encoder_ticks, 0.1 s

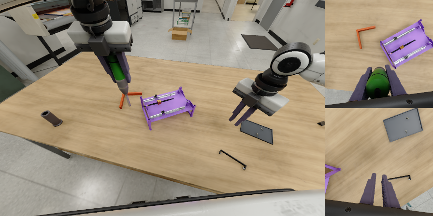R joints 85 73 -82 120 90 -93 109, 381 -330 154, 0 0 -100, -89 -45 0, 16. L joints 109 29 -86 95 -83 96 -118, 495 106 308, 21 -2 -98, -9 -100 0, 36. Torso joints 336. Base. Head -5 50. Camera 147 -7 541, 64 -6 -76, -9 -100 0
3014,2881,1118,3409,3073,985,3293,16,3291,2381,1070,3133,1104,3140,703,36,336,0,0,2048,1991,2613

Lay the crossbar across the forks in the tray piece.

3023,2888,1131,3395,3110,969,3264,16,3293,2380,1071,3132,1105,3141,703,0,336,0,0,2048,1991,2613
